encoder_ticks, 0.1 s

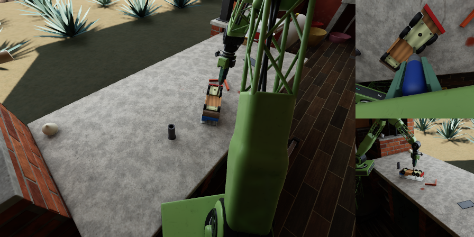R joints 15 34 104 3 49 -55, 771 -186 196, -11 7 -99, 61 -79 -12, 32. Torso joints 580. Base. Head -8 48. Camera 18 184 739, 66 -9 -74, -14 -99 0
2223,2434,3234,2079,2604,1420,32,580,0,0,2048,1958,2594

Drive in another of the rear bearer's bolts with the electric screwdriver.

2239,2454,3203,2118,2657,1384,0,580,0,0,2048,1959,2595
